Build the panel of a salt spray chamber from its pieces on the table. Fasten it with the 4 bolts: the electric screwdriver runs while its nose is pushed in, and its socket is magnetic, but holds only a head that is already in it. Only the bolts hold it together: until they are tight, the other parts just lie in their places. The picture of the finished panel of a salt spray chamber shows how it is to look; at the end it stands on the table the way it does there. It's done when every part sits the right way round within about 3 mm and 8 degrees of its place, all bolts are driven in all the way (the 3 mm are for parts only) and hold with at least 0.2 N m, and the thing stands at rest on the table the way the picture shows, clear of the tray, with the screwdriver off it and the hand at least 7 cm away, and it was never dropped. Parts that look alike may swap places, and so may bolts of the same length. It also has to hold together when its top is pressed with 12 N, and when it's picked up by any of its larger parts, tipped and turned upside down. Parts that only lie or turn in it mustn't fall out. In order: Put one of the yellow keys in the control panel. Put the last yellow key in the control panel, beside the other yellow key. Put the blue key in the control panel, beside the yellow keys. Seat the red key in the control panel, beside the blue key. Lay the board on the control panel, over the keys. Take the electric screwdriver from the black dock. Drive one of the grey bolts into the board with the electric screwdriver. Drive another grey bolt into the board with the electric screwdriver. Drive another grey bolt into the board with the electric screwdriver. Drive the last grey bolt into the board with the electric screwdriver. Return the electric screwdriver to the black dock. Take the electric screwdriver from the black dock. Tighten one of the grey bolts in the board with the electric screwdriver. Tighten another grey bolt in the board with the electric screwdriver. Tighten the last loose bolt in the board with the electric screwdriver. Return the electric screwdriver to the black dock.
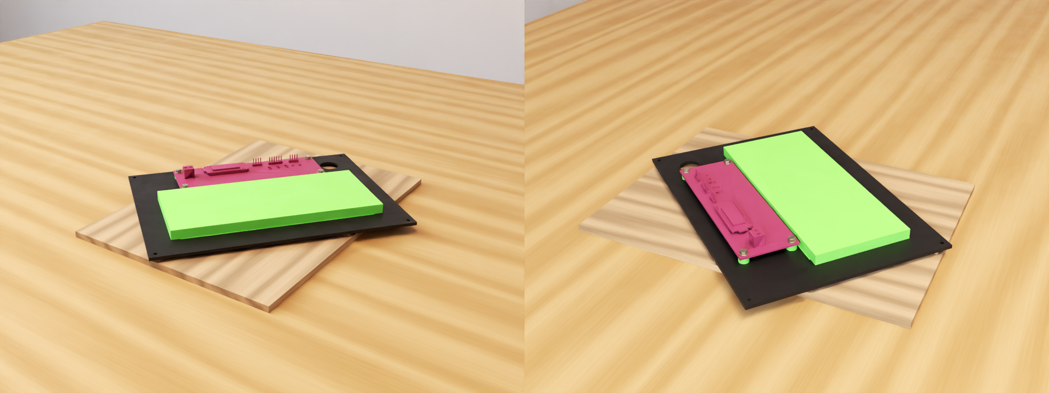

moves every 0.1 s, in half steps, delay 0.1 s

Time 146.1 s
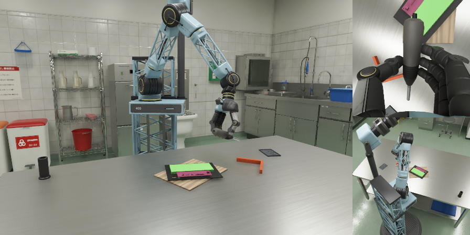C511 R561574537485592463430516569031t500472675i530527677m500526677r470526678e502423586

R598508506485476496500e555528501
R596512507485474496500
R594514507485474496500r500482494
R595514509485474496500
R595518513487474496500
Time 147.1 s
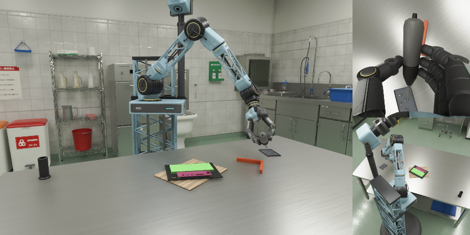C511 R613583542512580442409532525031t500472675i530527677m500526677r470526678e531440590

R557524517491484495500
R529524514495492497500
R508514509
hold
hold
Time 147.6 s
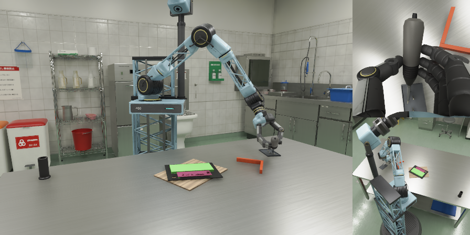C511 R629590547522576439407535510031t500472675i530527677m500526677r470526678e539448591

hold
hold
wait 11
R500498502
R501502506
R502504510
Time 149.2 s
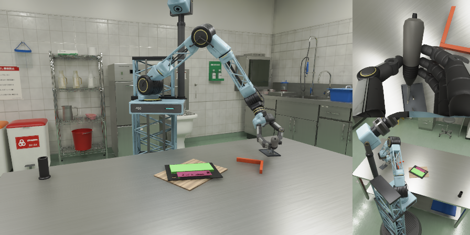C511 R629590547522576439407535510031t500472675i530527677m500526677r470526678e539448591

R502502510
R501500506
R501500504
R501500506
R503498508
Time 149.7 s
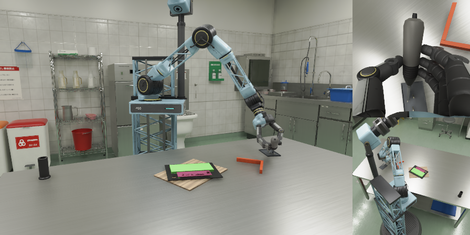C511 R629591549522576439407535510031t500472675i530527677m500526677r470526678e541449592

R504498512
R505498515
R505496519
R507496521
R507498521
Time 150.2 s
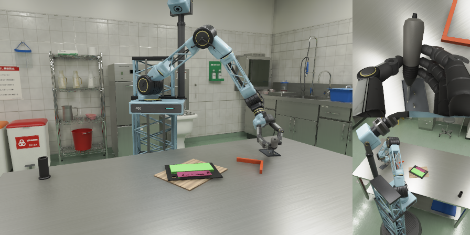C511 R630592552522576439407535510031t500472675i530527677m500526677r470525678e542449593

R503498522
R500496522
R500496522
R499498520
R499498518
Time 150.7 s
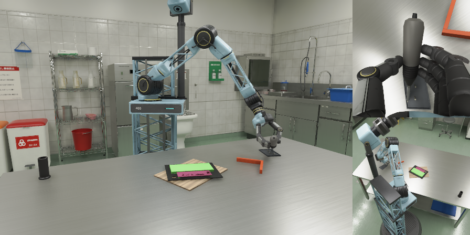C511 R631592558522576439407535510031t500472675i530527677m500526677r470525677e543449596

R498496514
hold
hold
hold
hold
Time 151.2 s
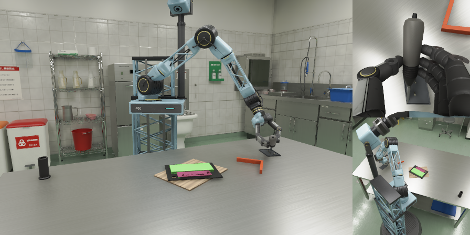C511 R631592561522576439407535510031t500472675i530527677m500526677r470525677e544449597

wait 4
Ri500484495
hold
hold
R498496502
hold
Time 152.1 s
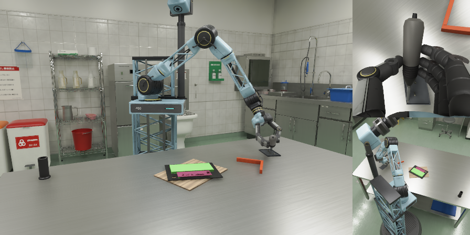C511 R631592560522576439407535510031t500472675i530527677m500526677r470525677e544449597

R499498504
hold
R498498502
R498496502
R498496502500500502500
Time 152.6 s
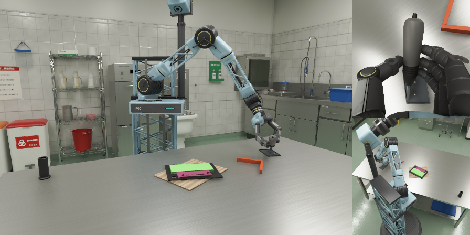C511 R631592561522576439407535510031t500472675i530527677m500526677r470525677e544449597

R501498504501504506500
R502498502504508512500
R503496504507512517500
R505494503507512519500
R505494503507514521500
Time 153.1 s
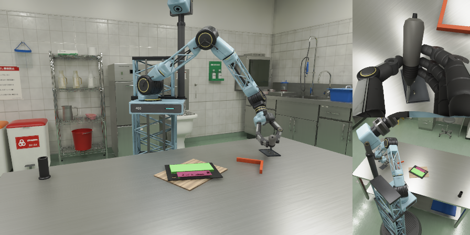C511 R631591561511580441405526517031t500472675i530527677m500526677r470525677e545451597

R504496501507512519500
R504496501506510515500
R502498502506508511500
hold
R499498504499498496500
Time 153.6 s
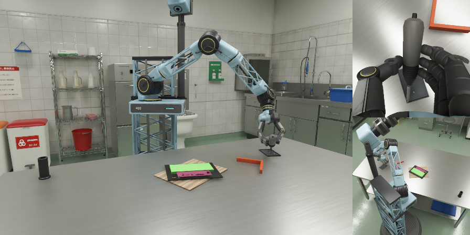C511 R632591561495583445404512527031t500472675i530526677m500526677r470525678e549457595

R497496505494492487500
R497496505491488481500i500485495
R497496505491484479500
R495496505492484477500
R495496505492484475500e483470509
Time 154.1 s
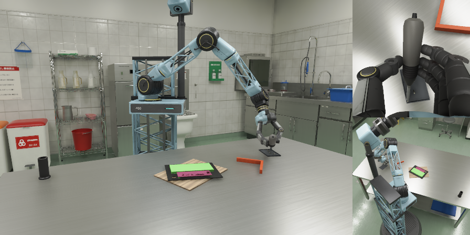C511 R632591562510580440405525517031t500472675i530526677m500526677r470525677e546452597

R495496505490484477500r500482493
R495498505490484477500
R493498505493486479500
R494498503493488481500
R496496503496490486500
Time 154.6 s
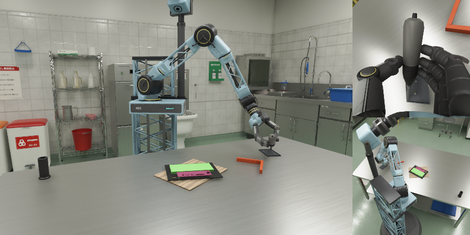C511 R631591562534571438410544502031t500472675i530526677m500526677r470525677e543446599

R498498502
hold
hold
hold
hold
hold
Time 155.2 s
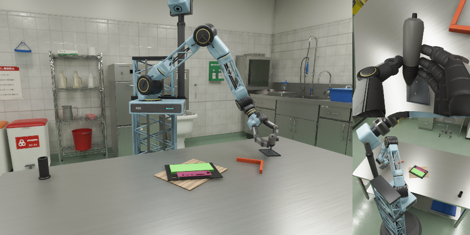C511 R631591562538568438412548499031t500472675i530526677m500526677r470525677e542446598

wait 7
R498496500
hold
R498494498
R497494492
R494494489
R494496485
R494496487
hold
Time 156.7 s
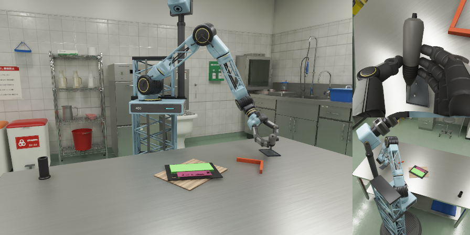C511 R630590560538568438412548499031t500472675i530526677m500526677r470525677e541446597

hold
R498498500
hold
hold
hold
hold
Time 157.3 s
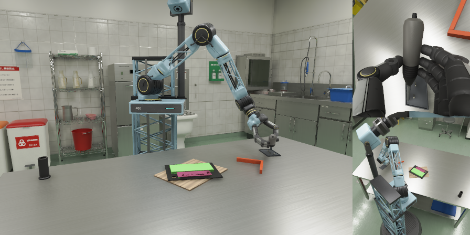C511 R630591559538568438412548499031t500472675i530526677m500526677r470525677e541446596

hold
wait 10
R498494500
R491480495498502500500
R479466485494506503500
R459458470489510506500
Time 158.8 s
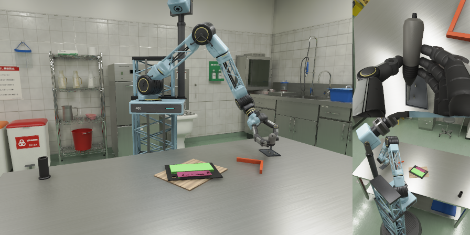C511 R629588558538568437412548499031t500472675i530526677m500526677r470525677e540445597

R440456455483514509500
R431456448482518511500
R429458447480520513500
R427460447480520513500
R423460448480520513500e489488506
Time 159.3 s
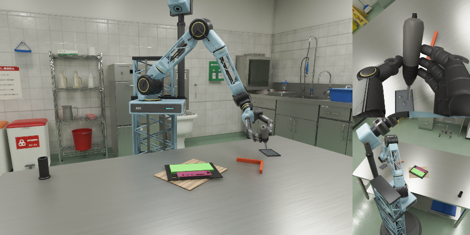C511 R612578545522560423408540505031t500472675i530526677m500526677r470525677e537438601

R420460446480520515500
R416462445481520517500
R416468447479520518500
R415472449479520518500
R415476453479520518500r500483494
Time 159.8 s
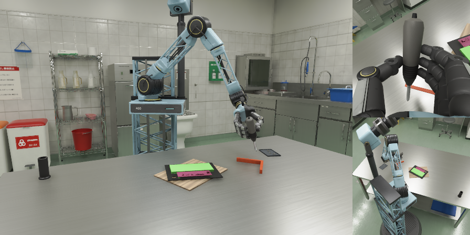C511 R591568531501547412405529514031t500472675i530526677m500526677r470525677e534435602

R411476453479522520500
R410482454479522522500
R410488454479522522500
R410496454479522524500e518536475
R408498456479522524500
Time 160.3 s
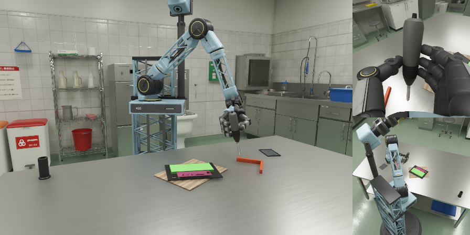C511 R570564519480530407405517526031t500472675i530526677m500526677r470525677e537438601

R406504456482524525500
R408506458482524525500
R415514461482522525500
R421522464483518523500
R448528476488512514500
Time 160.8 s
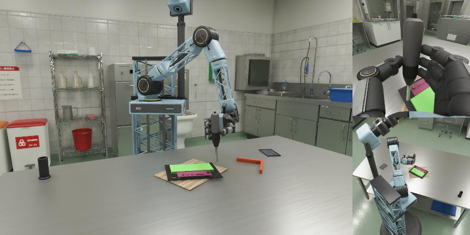C511 R543565507455506411411501545031t500472675i530526677m500526677r470525677e543451593

R474530490495506507500
R492520499498502502500
hold
R500498500
hold
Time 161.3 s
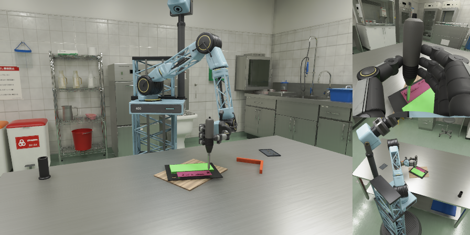C511 R538570504452500412412498548031t500472675i530526677m500526677r470525677e547460589

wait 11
R498500500
R496500501
R496500501
hold
hold
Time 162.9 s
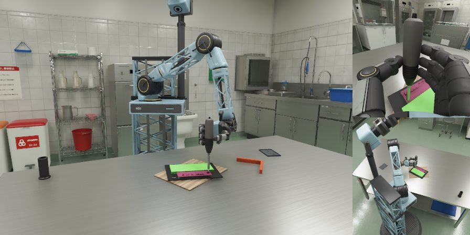C511 R538571504452500412412498548031t500472675i530526677m500526677r470525677e547460589

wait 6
Ri500484494
hold
hold
Ri500485495
Rt500528489
hold
R498500500
hold
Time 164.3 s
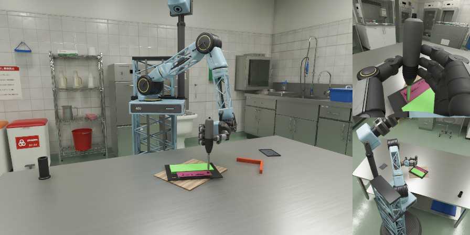C511 R538571504452500412412498548030t500472675i530526677m500526677r470525677e547460589

R500500500
R500500500
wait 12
R500498500
R498496500
R498494502
R500494502
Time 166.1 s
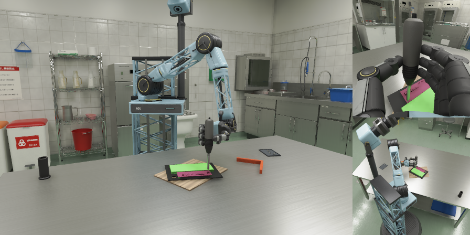C511 R538571504452500412412498548030t500472675i530526677m500526677r470525677e547460589

hold
hold
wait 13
R500500502
R500502502
hold
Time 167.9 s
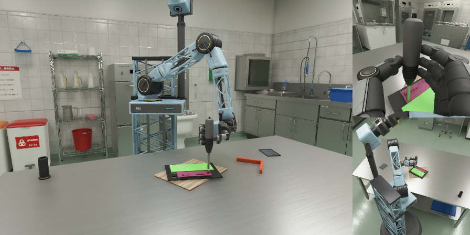C511 R538571504452500412412498548030t500472675i530526677m500526677r470525677e547460589

R498500500
R498498500
hold
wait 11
R498500500
R498502502
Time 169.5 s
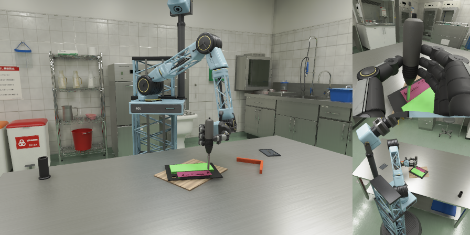C511 R538571505452500412412498548030t500472675i530526677m500526677r470525677e547461589

R500502502
hold
R500500500
R500502500
hold
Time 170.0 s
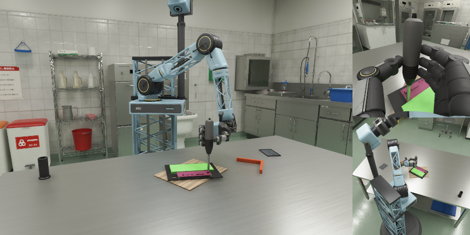C511 R538572505452500412412498548030t500472675i530526677m500526677r470525677e547461589

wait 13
R500502500
R500504500
R498508500e499508492
hold
R498506500
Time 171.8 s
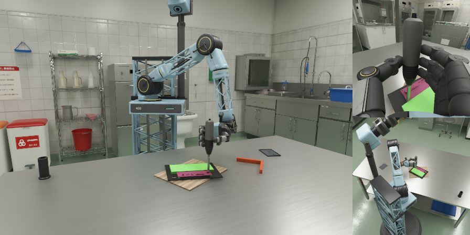C511 R538573505452500412412498548030t500472675i530526677m500526677r470525677e547462589

hold
hold
hold
hold
R500506500m500485495
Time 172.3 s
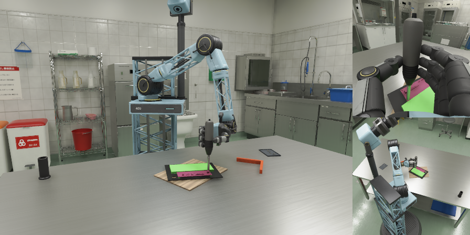C511 R538573505452500412412498548030t500472675i530526677m500526677r470525677e547462588

hold
hold
hold
R498506500
hold
